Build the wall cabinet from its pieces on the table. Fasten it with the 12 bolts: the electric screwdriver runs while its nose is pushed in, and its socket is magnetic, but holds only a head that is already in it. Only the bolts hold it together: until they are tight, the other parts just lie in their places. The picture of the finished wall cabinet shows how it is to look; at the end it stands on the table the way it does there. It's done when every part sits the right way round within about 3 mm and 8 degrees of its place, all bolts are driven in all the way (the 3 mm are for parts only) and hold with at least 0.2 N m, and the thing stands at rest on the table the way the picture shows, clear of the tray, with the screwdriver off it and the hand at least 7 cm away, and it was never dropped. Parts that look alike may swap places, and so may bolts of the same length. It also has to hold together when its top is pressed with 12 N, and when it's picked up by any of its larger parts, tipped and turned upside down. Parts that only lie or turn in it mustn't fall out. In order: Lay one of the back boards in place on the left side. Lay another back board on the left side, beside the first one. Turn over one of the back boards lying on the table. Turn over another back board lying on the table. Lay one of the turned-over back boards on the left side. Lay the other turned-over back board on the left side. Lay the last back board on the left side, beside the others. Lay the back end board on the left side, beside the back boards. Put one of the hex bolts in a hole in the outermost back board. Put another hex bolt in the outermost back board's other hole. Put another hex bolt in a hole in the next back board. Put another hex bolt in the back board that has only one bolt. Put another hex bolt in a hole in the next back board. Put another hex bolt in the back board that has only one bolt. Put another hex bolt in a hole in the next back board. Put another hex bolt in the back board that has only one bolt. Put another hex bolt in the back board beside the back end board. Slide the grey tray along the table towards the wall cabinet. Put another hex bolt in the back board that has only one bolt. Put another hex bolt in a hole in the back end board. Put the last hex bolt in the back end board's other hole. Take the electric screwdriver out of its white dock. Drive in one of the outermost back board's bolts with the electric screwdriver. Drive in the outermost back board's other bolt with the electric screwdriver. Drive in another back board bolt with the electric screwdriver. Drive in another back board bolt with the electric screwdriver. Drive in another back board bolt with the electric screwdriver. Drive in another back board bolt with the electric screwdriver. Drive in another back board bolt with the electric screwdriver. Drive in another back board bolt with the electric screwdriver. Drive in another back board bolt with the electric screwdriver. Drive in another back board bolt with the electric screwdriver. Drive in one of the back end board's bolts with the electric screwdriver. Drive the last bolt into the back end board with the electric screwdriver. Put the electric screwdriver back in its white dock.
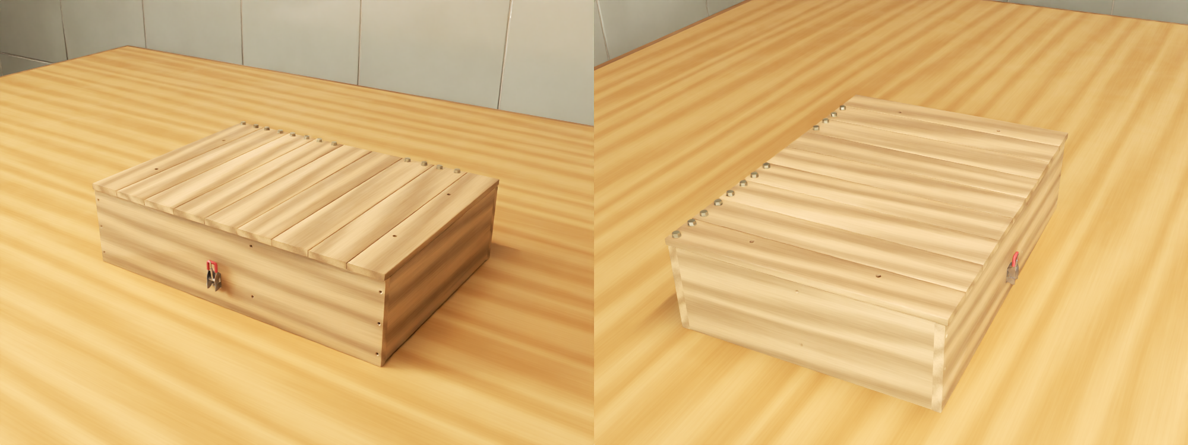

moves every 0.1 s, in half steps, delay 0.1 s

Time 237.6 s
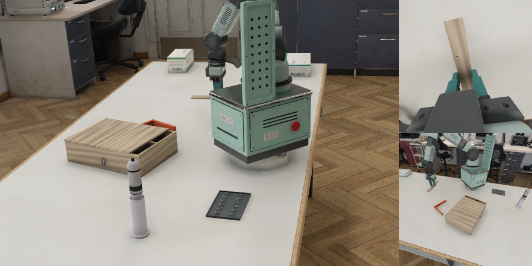C521 R510671787500600500527500596031e548546757

R423484426500544500500
R425486425500544500500e423472465
R426490423498544500500
R429494424498542500500
R432492422500542500500
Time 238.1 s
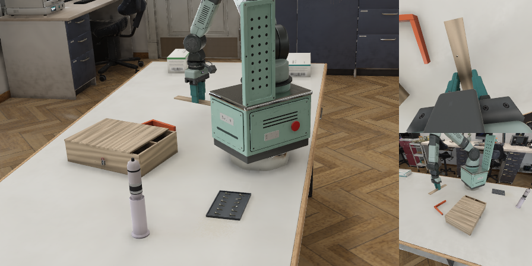C521 R489667767500600500563500577031e525538748

R438490419500544500500
R442488411500546500500
R446488408500546500500
R449486404500544500500
R451486401500544500500
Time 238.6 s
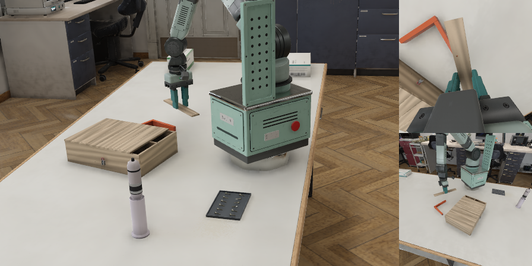C521 R473665744501600500589499545031e506532732

R457486404500542500500
R461486402498542502500
R462488398498542502500
R466490397500544500500
R471490394500544500500e471490418
